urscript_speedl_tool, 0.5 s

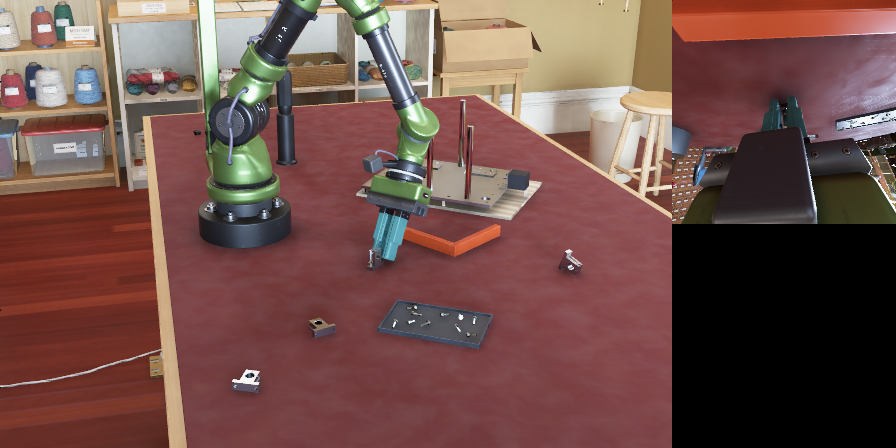R 74 600 1377, -28 88 -39, 82 0 -57, 12. Camera 617, 0 37 93, 100 1 0

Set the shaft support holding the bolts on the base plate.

speedl(in_tool([-0.014, 0.000, -0.046, 0.00, 0.00, 0.07]), a=5)
rq_move(184)
